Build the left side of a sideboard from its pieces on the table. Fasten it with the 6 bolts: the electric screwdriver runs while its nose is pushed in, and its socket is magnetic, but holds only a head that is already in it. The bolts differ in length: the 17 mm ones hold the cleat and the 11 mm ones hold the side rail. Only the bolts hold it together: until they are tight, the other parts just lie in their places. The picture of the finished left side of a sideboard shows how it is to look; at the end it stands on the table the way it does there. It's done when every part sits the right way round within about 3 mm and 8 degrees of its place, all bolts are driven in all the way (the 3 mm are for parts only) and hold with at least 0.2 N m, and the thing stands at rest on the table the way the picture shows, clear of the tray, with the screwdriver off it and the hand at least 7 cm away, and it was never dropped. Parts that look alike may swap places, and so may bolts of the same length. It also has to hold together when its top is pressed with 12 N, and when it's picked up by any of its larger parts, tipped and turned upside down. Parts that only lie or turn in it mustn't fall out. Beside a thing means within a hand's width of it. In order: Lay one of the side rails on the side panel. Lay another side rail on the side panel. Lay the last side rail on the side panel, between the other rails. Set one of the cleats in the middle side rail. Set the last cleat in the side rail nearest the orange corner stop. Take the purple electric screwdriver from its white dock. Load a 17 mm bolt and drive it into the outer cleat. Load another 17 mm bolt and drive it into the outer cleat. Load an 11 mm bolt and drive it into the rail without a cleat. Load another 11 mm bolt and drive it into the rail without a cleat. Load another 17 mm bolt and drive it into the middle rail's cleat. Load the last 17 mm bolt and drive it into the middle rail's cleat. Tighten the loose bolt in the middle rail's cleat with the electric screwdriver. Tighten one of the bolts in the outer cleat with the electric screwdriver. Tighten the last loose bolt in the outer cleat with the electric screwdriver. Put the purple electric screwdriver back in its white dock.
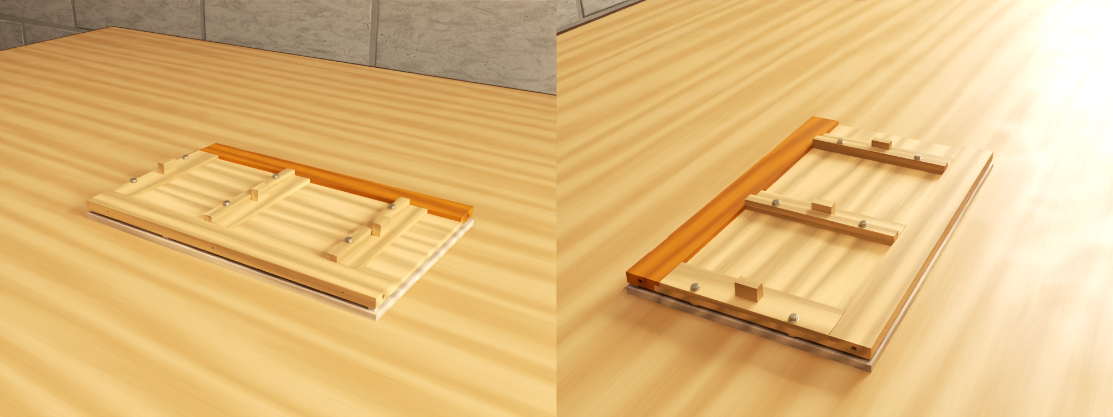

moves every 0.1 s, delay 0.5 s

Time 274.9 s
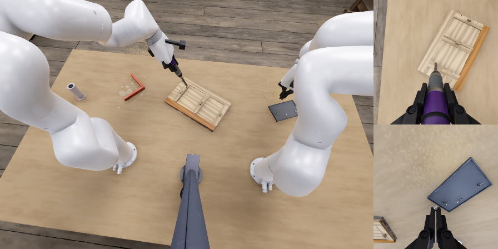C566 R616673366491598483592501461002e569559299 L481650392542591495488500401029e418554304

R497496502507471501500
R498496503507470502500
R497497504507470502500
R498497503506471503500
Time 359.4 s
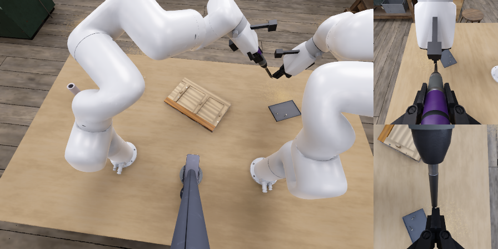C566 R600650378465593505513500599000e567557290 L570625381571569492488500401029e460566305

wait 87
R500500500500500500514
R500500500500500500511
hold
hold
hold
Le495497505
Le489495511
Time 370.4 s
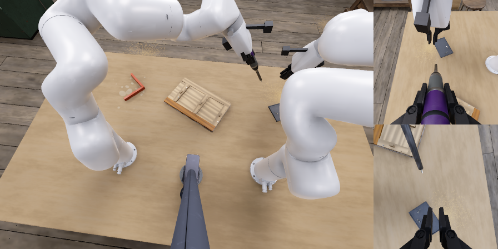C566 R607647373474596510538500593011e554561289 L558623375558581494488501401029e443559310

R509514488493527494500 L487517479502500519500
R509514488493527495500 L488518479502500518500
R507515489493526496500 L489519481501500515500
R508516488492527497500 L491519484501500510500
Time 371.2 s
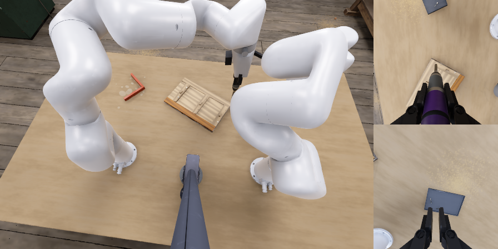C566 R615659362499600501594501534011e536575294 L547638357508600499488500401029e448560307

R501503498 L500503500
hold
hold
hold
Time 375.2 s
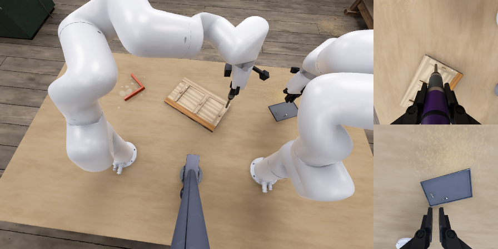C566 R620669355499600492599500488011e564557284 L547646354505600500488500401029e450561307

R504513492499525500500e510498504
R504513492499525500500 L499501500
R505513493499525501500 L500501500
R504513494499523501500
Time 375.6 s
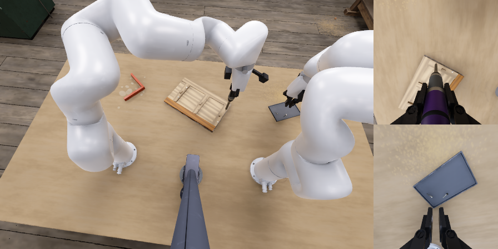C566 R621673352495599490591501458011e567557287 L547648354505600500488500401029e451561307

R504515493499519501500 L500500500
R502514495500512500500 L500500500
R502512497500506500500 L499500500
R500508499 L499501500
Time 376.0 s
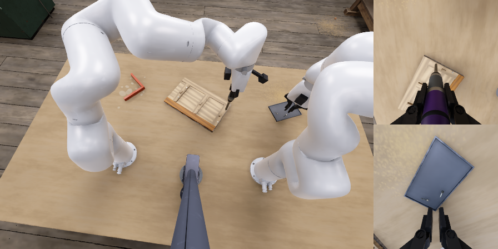C566 R623679348490599492567501426011e571556289 L547649354505600500488500401029e451561307

R500504500
L500500501
L500501500
R500500500 L500502500
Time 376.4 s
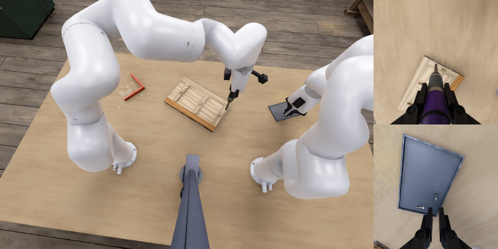C566 R624684347488599492555500416011e578555290 L547649354505600500488500401029e451561307

hold
hold
hold
hold
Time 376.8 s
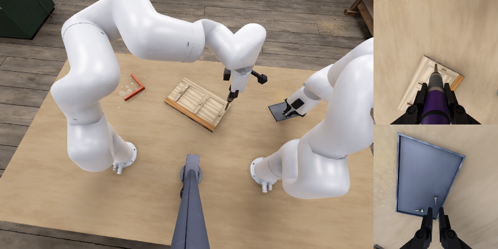C566 R624685347488599492554500416011e580555290 L547650354505600500488500401029e451561307

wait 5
L500500500
L500498500
L500497499
hold
L501497500
hold
hold
L500500500
L500501500
hold
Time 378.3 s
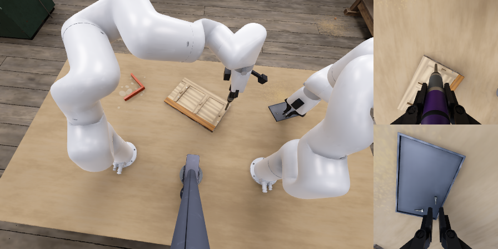C566 R624685346488599492554500416011e580555290 L547649354505600500488500401029e451561307

hold
L500500500
hold
L500501500
L500501501
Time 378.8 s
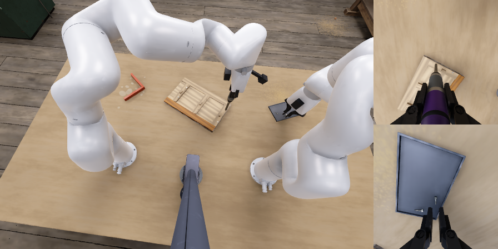C566 R624685346488599492554500416011e580555290 L547650354505600500488500401029e451561307

L500501501
hold
hold
L500499500
hold
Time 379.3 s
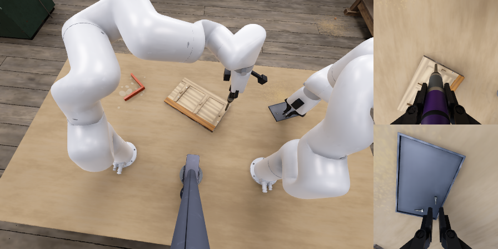C566 R624685346488599492554500416011e580555290 L547650354506600500488500401029e451561307

hold
hold
hold
hold
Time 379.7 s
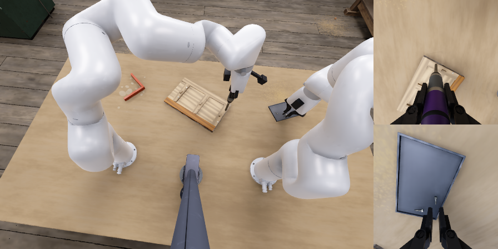C566 R624685346488599492554500416011e580555290 L547650354506600499488500401029e451562308

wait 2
L500500500
L499502500
L498504499
L498506499
L497506500
L497508500
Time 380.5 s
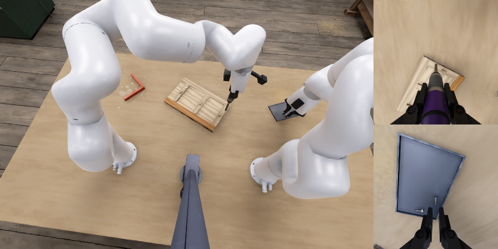C566 R624685346488599492554500416011e580555290 L547650354506600500488500401029e451562307

L497509499
hold
L498508499
hold
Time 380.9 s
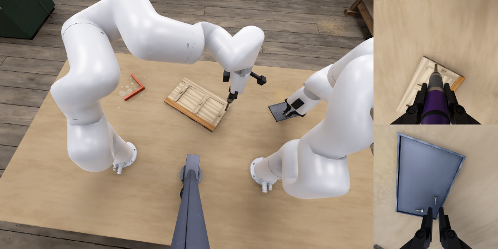C566 R624685347488599492554500416011e580555290 L547651354506600500488500401029e451561307

hold
hold
hold
hold
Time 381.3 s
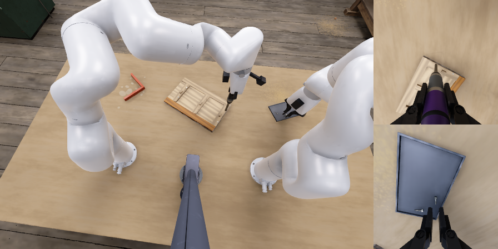C566 R624685347488599492554500416011e580555290 L547652354507600500488501401029e451561307

hold
hold
L498508499
hold
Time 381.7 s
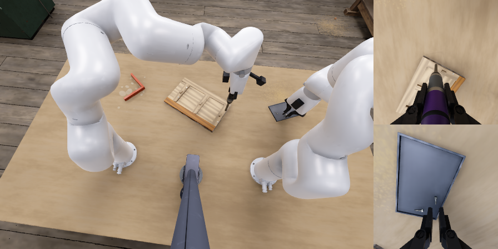C566 R624685347488599492554500416011e580555290 L547652354507600500488500401029e451561307

hold
hold
hold
hold
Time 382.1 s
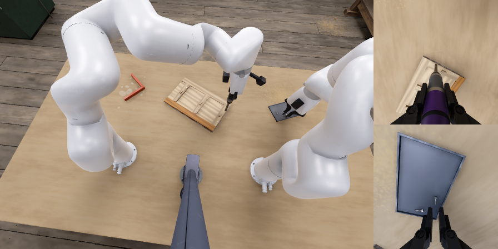C566 R624685347488599492554500416011e580555290 L547652354507600500488500401029e451561307

hold
hold
hold
hold
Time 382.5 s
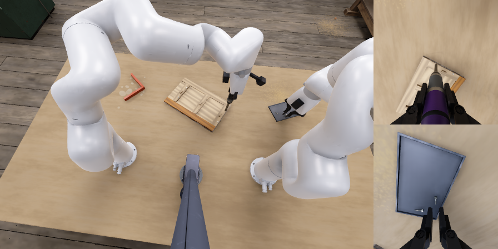C566 R624685347488599492554500416011e580555290 L547652354506600500488501401029e451561307

hold
hold
L498508499
hold
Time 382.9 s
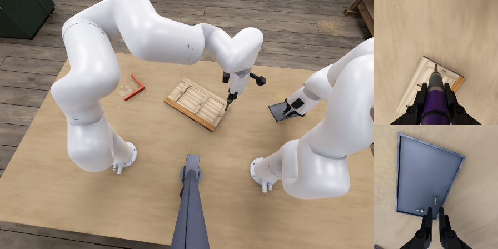C566 R624685347488599492554500416011e580555290 L547652354506600500488501401029e451561307

hold
hold
hold
L497508499
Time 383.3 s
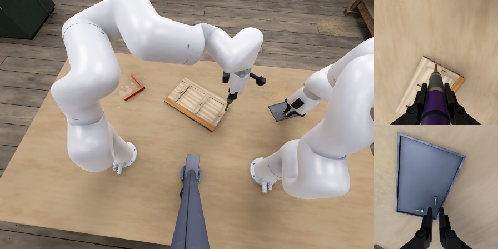C566 R624685347488599492554500416011e580555290 L547653354506600500488501401029e451561307

hold
hold
hold
hold
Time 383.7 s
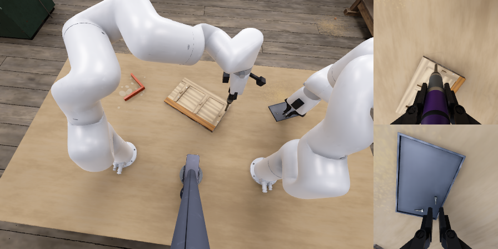C566 R624685347488599492554500416011e580555290 L547653354506600500488501401029e451561307

hold
hold
hold
hold
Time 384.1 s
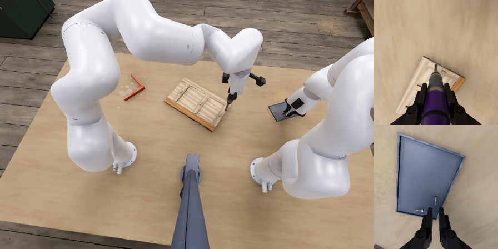C566 R624685347488599492554500416011e580555290 L547653354507600500488501401029e451561307

hold
hold
hold
hold
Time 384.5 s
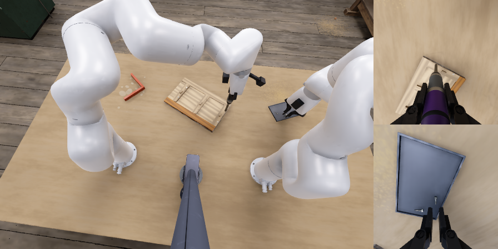C566 R624685347488599492554500416011e580555290 L547653354507600500488501401029e451561307

hold
L498507499
L498508499
hold
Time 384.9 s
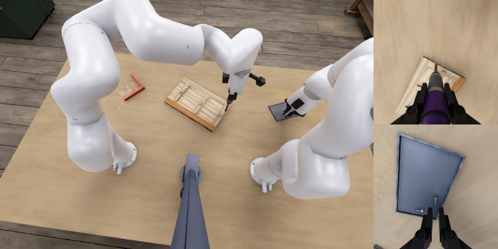C566 R624685347488599492554500416011e580555290 L547653354507600500488501401029e451561307

hold
hold
hold
hold
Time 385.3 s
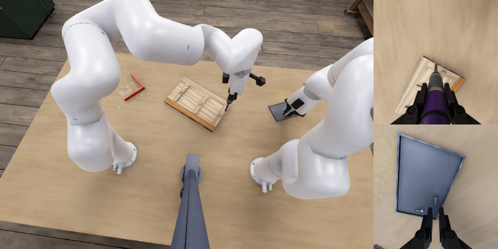C566 R624685347488599492554500416011e580555290 L547653354507600500489501401029e451561307

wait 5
L498506500
L498504500
L499502500
L499502500
L500501500
hold
hold
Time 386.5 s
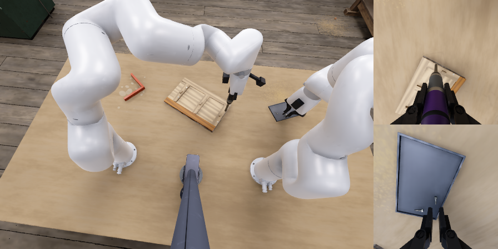C566 R624685347488599492554500416011e580555290 L547653354506600500488500401029e451562308

hold
hold
hold
hold
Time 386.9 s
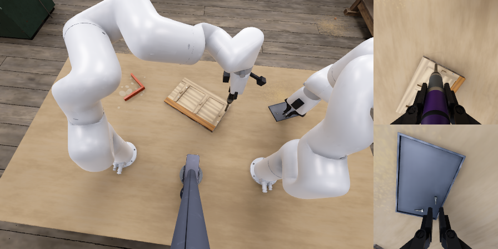C566 R624685347488599492554500416011e580555290 L547652354506600500488500401029e452562308

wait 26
R500502499 L499503500
R500507499 L498505500
R499510499 L498506500
R499509501 L498507500
R499507502 L498507500
R500506500
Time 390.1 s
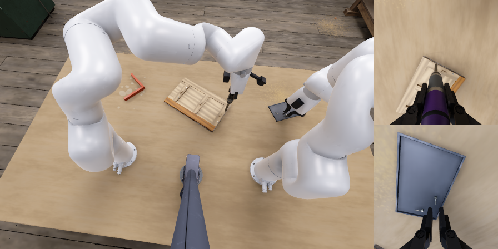C566 R624685347488599493555500416011e580555290 L547652354506600500488500401029e452562308

R500504500
hold
L497506500
R500500500
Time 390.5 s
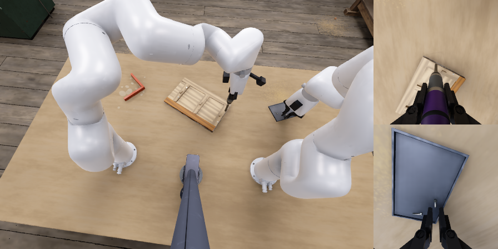C566 R624689346488599492554500416011e591555287 L547653354506600500489500401029e452562308

R500500500500500500496
L498506500
hold
hold
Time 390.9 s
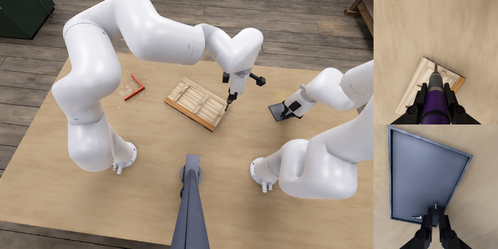C566 R624690346488599492555500416011e596555286 L547653354506600499488500401029e451562308

hold
hold
L498505500
L499502500
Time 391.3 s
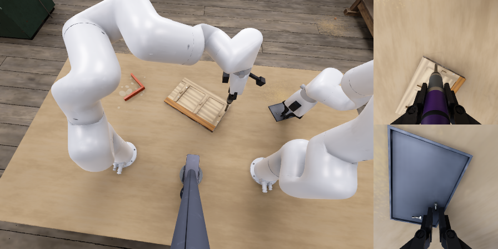C566 R624690346488599492555500416005e596555286 L547653354506600499488500401029e451562308

R501500501 L499500500
R502500503 L500500501
R504500504 L500500501
R505500506
R505500506 L499500500
R503500506
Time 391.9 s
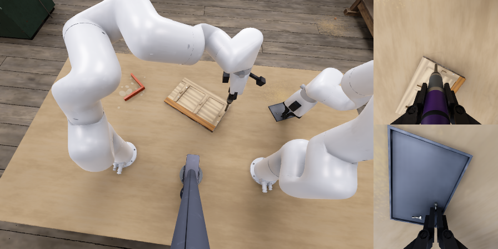C566 R624690346488599492555500416004e596555285 L547652354506600499488500401029e451562308

R502501504500500500507
R502500503
hold
hold
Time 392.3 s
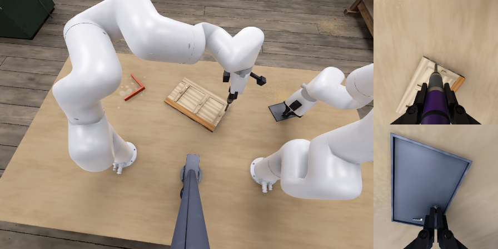C566 R626690348488599493554500416004e602557284 L547652354506600499488500401029e452562308

hold
hold
R500499499500499500500
R500494499499497501500
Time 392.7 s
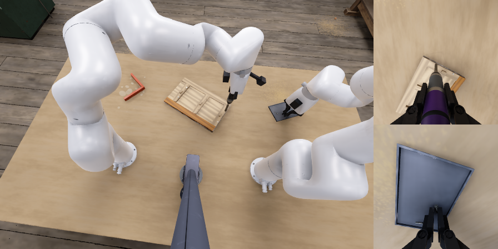C566 R626690350488599492554500416011e605557284 L547652354506600499488500401029e451562308

R499489499498496503500
R499487499497495504500
R498490498497495504500
R499494498498496503500
R500498499
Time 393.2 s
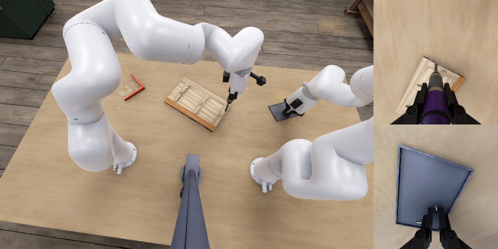C566 R626689349488599492556500417011e603557284 L547652354506600499488500401029e451562308

hold
hold
hold
hold
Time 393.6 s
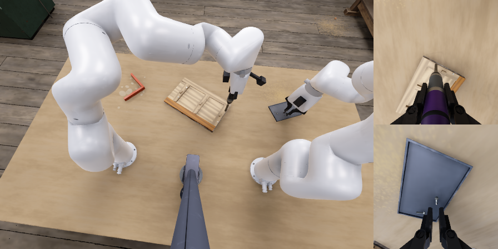C566 R626685349484598488561500421011e601556284 L547652354506600499488500401029e451562308

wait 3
L498499500500500500500
L496499500500500498500
L493499500500500495500
L491500500499500493500
L487500501499501490500
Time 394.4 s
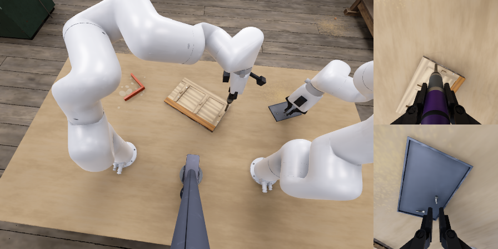C566 R626685349483598487562500421011e602556284 L547652354506600499488500401029e451562308

L485501501499501488500
L484502501498500488500
L484502501498500489500
L485502502498500490500
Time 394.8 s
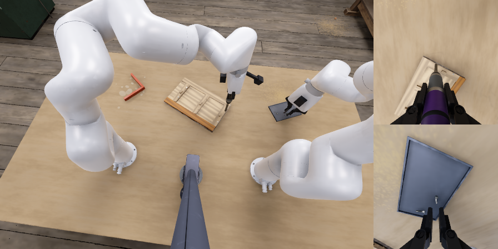C566 R626685349483598487562500421011e602556284 L544652354514599499488500401029e446559307

L486502502498500492500
L488500502499500494500
L490498502500500495500
L491495502500499495500
